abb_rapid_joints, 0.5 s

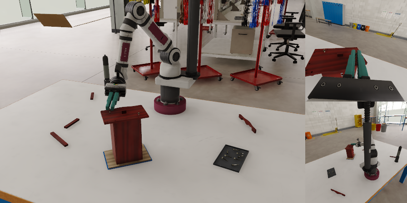R joints 28 35 131 106 84 -17, 485 -57 212, 93 33 -17, 34 -94 6, 6. Camera 1274 463 649, -83 -37 -41, -40 92 -2
MoveAbsJ [27.8,35.2,131.0,105.7,84.5,-17.2], vmax, fine, tool0;
g_MoveTo 6.0;

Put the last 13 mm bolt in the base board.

MoveAbsJ [28.0,36.5,130.9,105.5,85.4,-18.5], vmax, fine, tool0;
g_MoveTo 0.0;
